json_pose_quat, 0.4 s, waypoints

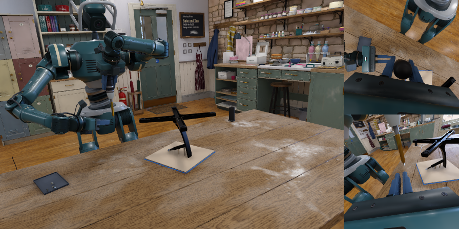R 410 -100 211, -39 89 -24, 92 40 0, 7. L 399 -61 366, -43 -10 -90, -22 97 0, 34. Base. Camera 1445 -339 515, -84 47 -27, 50 86 -6
{"right": {"position": [0.410, -0.100, 0.211], "rotation": [0.516, -0.431, -0.659, -0.336], "gripper": 0.007}, "left": {"position": [0.399, -0.061, 0.366], "rotation": [0.223, 0.109, -0.968, 0.027], "gripper": 0.034}, "base": [0.000, 0.000, 0.000]}

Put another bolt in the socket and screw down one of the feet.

{"right": {"position": [0.423, -0.144, 0.187], "rotation": [0.378, -0.557, -0.674, -0.304], "gripper": 0.009}, "left": {"position": [0.434, 0.011, 0.370], "rotation": [0.213, 0.290, -0.930, 0.069], "gripper": 0.000}}
